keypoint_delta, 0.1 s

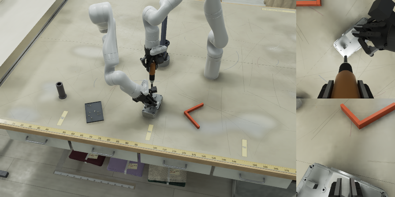R 17 1250 1172, 61 77 20, 5 21 -98, 12. L 11 1082 1276, -1 100 -1, -86 -1 -50, 36. Camera 1328, -1 72 69, 100 1 0

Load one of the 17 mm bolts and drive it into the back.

R500500500 L499501500531501518469500482
